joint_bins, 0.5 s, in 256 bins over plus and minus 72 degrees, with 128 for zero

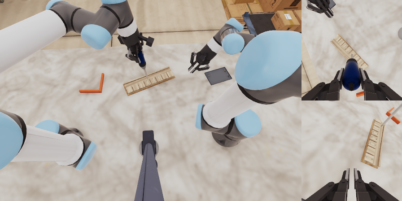R joints -16 -3 131 105 64 24, 413 -272 111, -21 51 -83, 73 65 22, 10. L joints 30 -3 107 110 79 -83, 388 24 271, -1 -22 -98, -92 39 -8, 36. Camera -100 -3 841, 41 -2 -91, -6 -100 0

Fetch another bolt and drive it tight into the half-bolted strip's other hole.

129 127 129 147 157 82 30 133 134 126 124 142 133 79
